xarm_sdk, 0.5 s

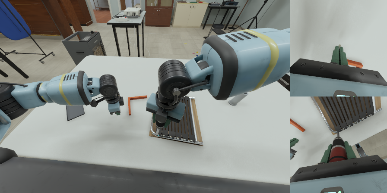R 372 -40 176, -4 2 -100, -34 -94 -1, 37. L 471 185 50, -1 2 -100, 95 31 -1, 2. Base. Head 5 50. Camera 196 7 532, 65 5 -76, 8 -100 0
right.set_servo_cartesian([371.8, -39.6, 175.8, -179.6, 2.3, -19.9])
right.set_gripper_position(283)
left.set_servo_cartesian([471.2, 185.4, 49.5, -179.5, -1.1, 107.8])
left.set_gripper_position(14)
base.move(0.0, 0.0, 0.0)
head.move(4.9, 49.7)

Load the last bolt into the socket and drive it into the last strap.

right.set_servo_cartesian([372.0, -39.8, 175.3, -179.6, 2.4, -19.9])
right.set_gripper_position(194)
left.set_servo_cartesian([464.9, 164.4, 71.5, -179.4, -24.8, 155.0])
left.set_gripper_position(0)
base.move(0.1, -0.1, 0.0)
